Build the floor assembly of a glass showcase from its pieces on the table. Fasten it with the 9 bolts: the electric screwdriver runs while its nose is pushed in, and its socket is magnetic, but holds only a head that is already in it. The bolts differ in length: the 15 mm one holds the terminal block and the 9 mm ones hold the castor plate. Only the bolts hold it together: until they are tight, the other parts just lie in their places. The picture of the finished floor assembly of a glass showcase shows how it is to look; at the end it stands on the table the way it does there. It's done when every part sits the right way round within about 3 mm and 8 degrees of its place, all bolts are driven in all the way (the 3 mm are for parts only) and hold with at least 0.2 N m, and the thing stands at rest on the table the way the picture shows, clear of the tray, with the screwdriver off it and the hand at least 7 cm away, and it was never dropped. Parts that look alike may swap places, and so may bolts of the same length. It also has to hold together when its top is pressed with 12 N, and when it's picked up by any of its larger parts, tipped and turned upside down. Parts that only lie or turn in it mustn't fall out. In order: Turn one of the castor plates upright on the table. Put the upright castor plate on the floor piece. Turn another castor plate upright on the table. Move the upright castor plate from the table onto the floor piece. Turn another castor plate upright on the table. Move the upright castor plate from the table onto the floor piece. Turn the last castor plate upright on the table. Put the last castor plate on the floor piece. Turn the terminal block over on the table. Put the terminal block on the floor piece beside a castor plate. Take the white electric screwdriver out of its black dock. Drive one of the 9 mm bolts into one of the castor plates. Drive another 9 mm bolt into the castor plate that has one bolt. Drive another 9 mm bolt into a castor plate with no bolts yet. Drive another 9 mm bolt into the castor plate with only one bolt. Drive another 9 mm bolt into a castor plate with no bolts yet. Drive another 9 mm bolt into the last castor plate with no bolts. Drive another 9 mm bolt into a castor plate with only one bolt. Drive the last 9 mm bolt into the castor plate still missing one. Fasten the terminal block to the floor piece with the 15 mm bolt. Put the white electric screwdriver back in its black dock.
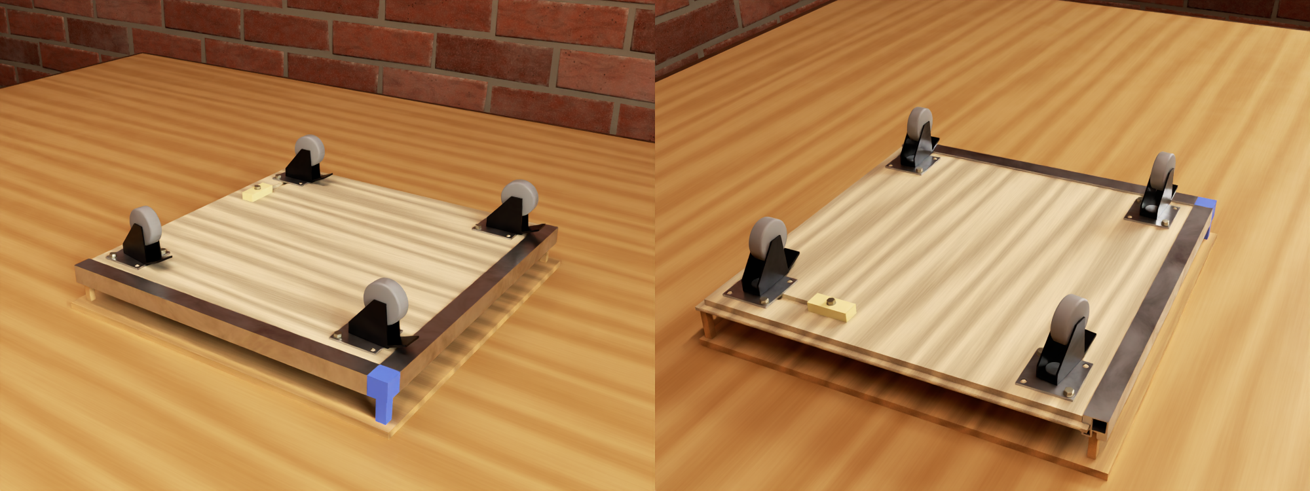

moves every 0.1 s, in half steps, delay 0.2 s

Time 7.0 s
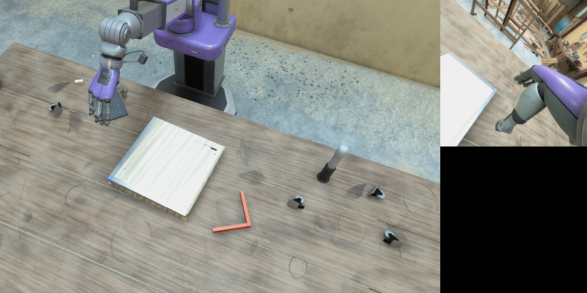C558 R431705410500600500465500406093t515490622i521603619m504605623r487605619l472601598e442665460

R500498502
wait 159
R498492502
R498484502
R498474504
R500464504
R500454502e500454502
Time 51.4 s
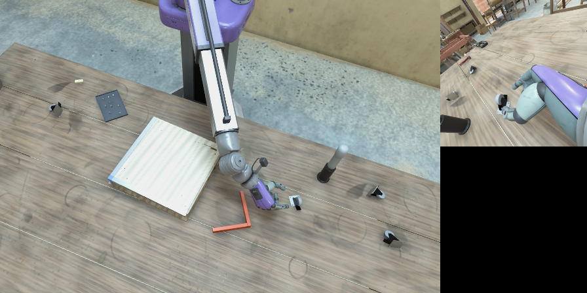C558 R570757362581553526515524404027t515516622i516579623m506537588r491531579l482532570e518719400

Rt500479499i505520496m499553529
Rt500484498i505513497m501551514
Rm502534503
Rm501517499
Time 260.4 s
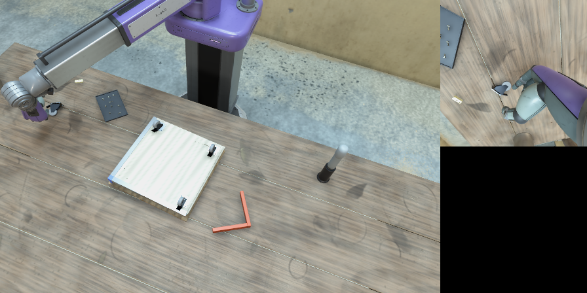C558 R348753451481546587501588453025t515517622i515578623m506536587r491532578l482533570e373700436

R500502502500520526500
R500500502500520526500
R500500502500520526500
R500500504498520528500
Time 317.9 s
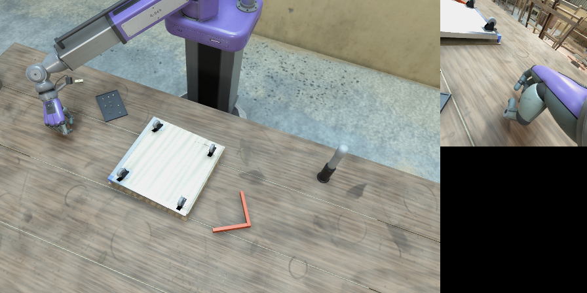C558 R374768429527596504514500401007t518529604i518566605m507536586r491532578l482533570e374713466

R519500445498502496500
R511498469500502498500
R505498488
hold
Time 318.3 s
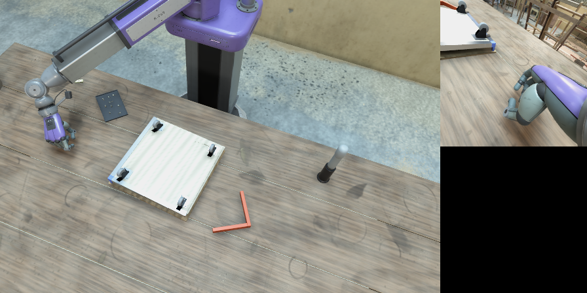C558 R378769416531595504513500401007t518529604i518566605m507536586r491532578l482533570e376714455

hold
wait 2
B499499500
B494494500
B486488500
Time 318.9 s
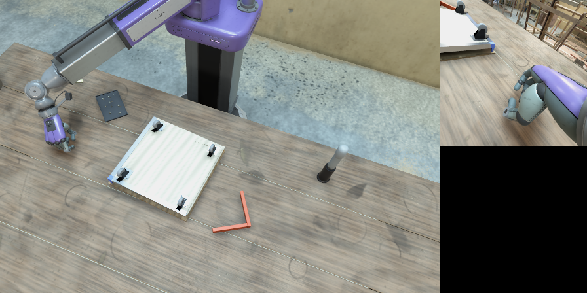C558 R379769416531595504513500401007t518529604i518566605m507536586r491532578l482533570e376715455

B478481500
B471475500
B465470500
B459465499
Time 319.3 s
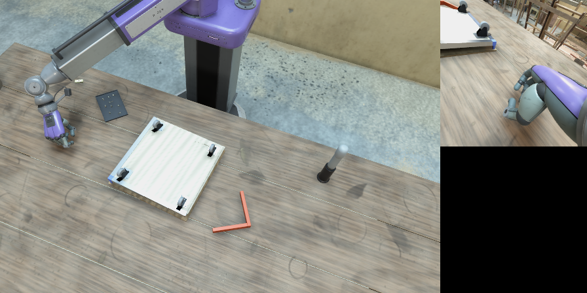C558 R375769425530595504513500401007t518529604i518566605m507536586r491532578l482533570e372714467

B454461499
B452459500
B450456500
B450456500
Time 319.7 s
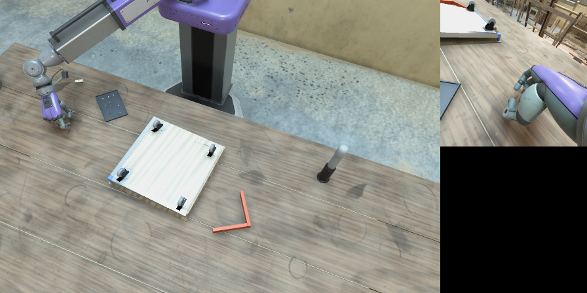C558 R367769448531595504512500401007t518529604i518566605m507536586r491532578l482533570e363715491

B449456500
B451458499
R502498500 B454460499
B459464500
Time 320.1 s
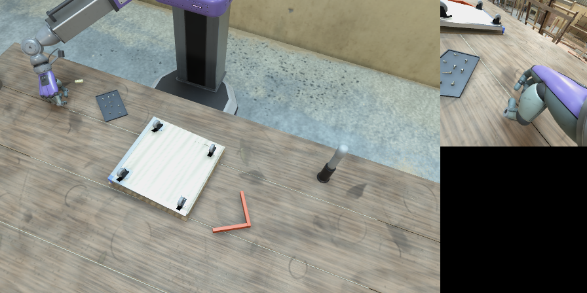C558 R357769475531595504512500401007t518529604i518566605m507536586r491532578l482533570e353715518

B464469500
B470474500
B477480500
B485487500
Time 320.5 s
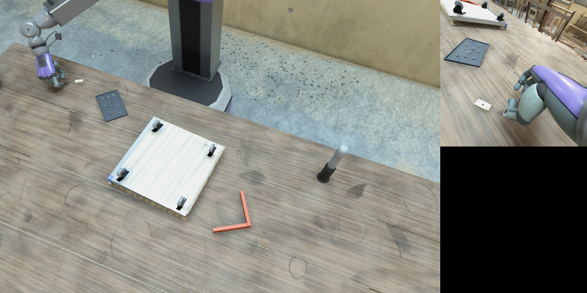C558 R349769497531595503512500401007t518529604i518566605m507536586r491532578l482533570e346715538

R502500498500500500500 B492494500
hold
hold
hold
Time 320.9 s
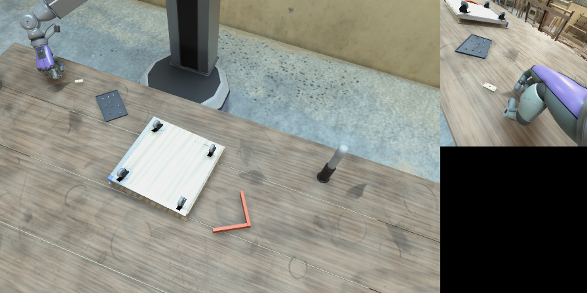C558 R346769504531595503512500401007t518529604i518566605m507536586r491532578l482533570e344715543

hold
hold
hold
hold
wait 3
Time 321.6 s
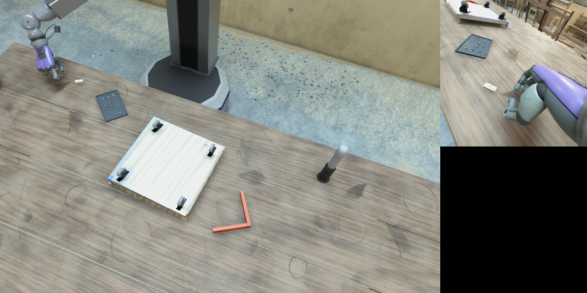C558 R346769504531595503512500401007t518529604i518566605m507536586r491532578l482533570e344715543

hold
R502498498
R504498494
R509498493
R511500493
R506500495
hold
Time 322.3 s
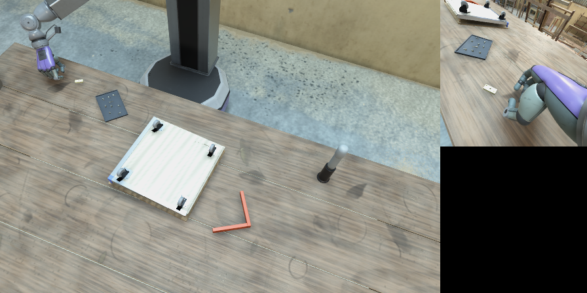C558 R348769502531595504512500401007t518529604i518566605m507536586r491532578l482533570e345715542

hold
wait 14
R508500503
R518504504
R530510505500498500500
